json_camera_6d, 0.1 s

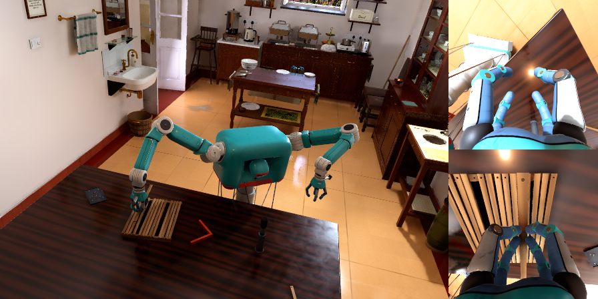R -444 313 1788, -9 86 50, -64 -44 63, 14, tips 0 -13 121, 14 0 122, 0 15 122, -15 0 122. L 518 267 1941, -8 87 48, 97 18 -17, 50, tips 0 32 124, 32 0 123, 0 -32 123, -32 0 123. Base. Camera 2069, 8 -87 -49
{"right": {"position": [-0.444, 0.313, 1.788], "rotation": [-0.763, 0.266, -0.589, -0.640, -0.436, 0.632], "gripper": 0.014, "thumb": [0.000, -0.013, 0.121], "index": [0.014, 0.000, 0.122], "middle": [0.000, 0.015, 0.122], "ring": [-0.015, 0.000, 0.122]}, "left": {"position": [0.518, 0.267, 1.941], "rotation": [0.239, -0.452, 0.859, 0.968, 0.183, -0.173], "gripper": 0.050, "thumb": [0.000, 0.032, 0.124], "index": [0.032, 0.000, 0.123], "middle": [0.000, -0.032, 0.123], "ring": [-0.032, 0.000, 0.123]}, "base": [0.000, 0.000, 0.000]}

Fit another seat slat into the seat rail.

{"right": {"position": [-0.443, 0.315, 1.784], "rotation": [-0.760, 0.267, -0.593, -0.644, -0.432, 0.631], "gripper": 0.000, "thumb": [0.000, 0.001, 0.113], "index": [-0.008, 0.000, 0.108], "middle": [0.000, -0.007, 0.108], "ring": [0.008, 0.000, 0.108]}, "left": {"position": [0.519, 0.266, 1.941], "rotation": [0.235, -0.453, 0.860, 0.969, 0.184, -0.168], "gripper": 0.051, "thumb": [0.000, 0.032, 0.124], "index": [0.032, 0.000, 0.123], "middle": [0.000, -0.032, 0.123], "ring": [-0.032, 0.000, 0.123]}, "base": [0.000, 0.000, 0.000]}
